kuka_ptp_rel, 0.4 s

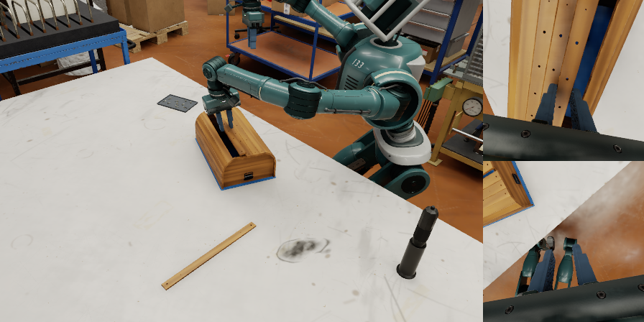R joints 118 40 -92 85 -62 103 34, 468 -182 1041, -5 16 -99, 26 -95 -17, 27. L joints 104 28 -102 68 -68 94 153, 541 167 893, -14 -6 -99, 91 39 -16, 21. Torso joints 257. Base. Camera 451 1278 1586, 3 -80 -60, -100 -4 1

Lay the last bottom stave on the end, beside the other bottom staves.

L: PTP_REL {A1 -0.27, A2 0.13, A3 -0.10, A4 0.09, A5 -0.16, A6 -0.30, A7 -0.10}
L: GRIP(20.0)
